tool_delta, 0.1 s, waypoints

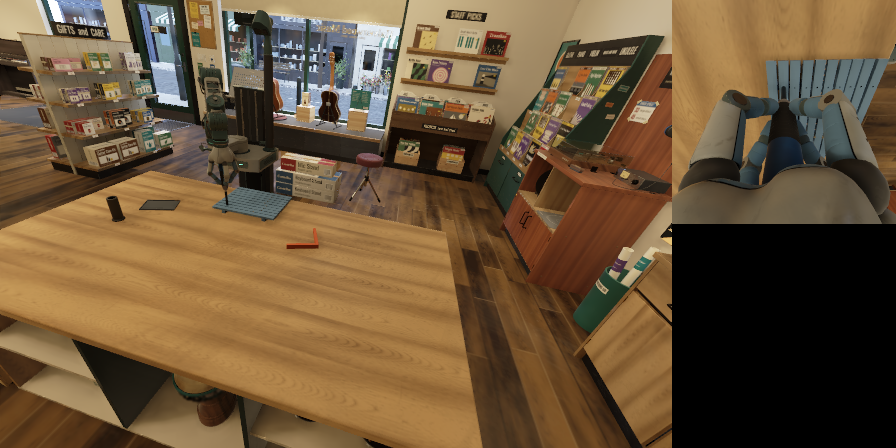R -462 540 1214, 0 100 0, 85 0 52, 25, tips 0 -23 156, 23 0 155, 0 22 156, -22 0 156. Base. Camera 695, 5 51 86, 99 -10 0

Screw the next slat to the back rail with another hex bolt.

R500500499500500501485t501516492i469497478m503477487r521497488
